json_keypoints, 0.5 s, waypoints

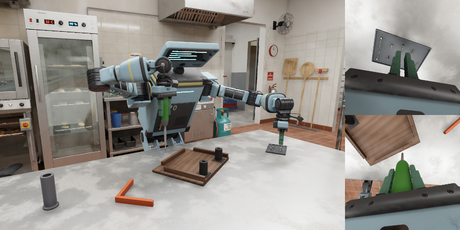R 461 -256 250, 0 0 -100, 31 -95 0, 34. L 592 381 48, 0 0 -100, 62 -79 0, 10. Base. Camera 1323 -665 421, -87 45 -19, 46 89 -1
{"right": {"points": [461.1, -255.6, 369.9, 452.8, -230.2, 249.9, 469.7, -281.1, 249.9]}, "left": {"points": [592.0, 380.8, 168.3, 601.2, 368.9, 48.4, 582.8, 392.3, 48.3]}, "base": [0.0, 0.0, 0.000]}

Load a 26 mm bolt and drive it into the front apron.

{"right": {"points": [469.9, -258.6, 360.2, 464.2, -237.8, 240.1, 477.9, -279.3, 240.2]}, "left": {"points": [592.1, 380.7, 168.2, 601.4, 368.8, 48.2, 582.9, 392.3, 48.2]}, "base": [-0.1, 0.1, 0.000]}
